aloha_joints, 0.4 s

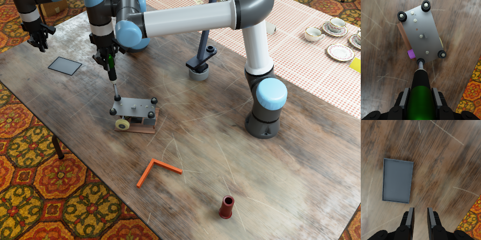R joints -30 -4 117 114 90 32, 502 -518 951, 0 0 -100, 88 47 0, 19. L joints 41 17 78 96 90 -33, 436 -91 1060, 1 -2 -100, 96 27 0, 31. Camera 925 739 1859, -46 -43 -78, -68 73 0
[0.720, 0.294, 1.358, 1.675, 1.563, -0.576, 0.37, -0.526, -0.064, 2.048, 1.992, 1.568, 0.557, 0.22]

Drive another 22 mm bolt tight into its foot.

[0.720, 0.298, 1.366, 1.683, 1.563, -0.576, 0.01, -0.526, -0.064, 2.048, 1.992, 1.569, 0.558, 0.22]
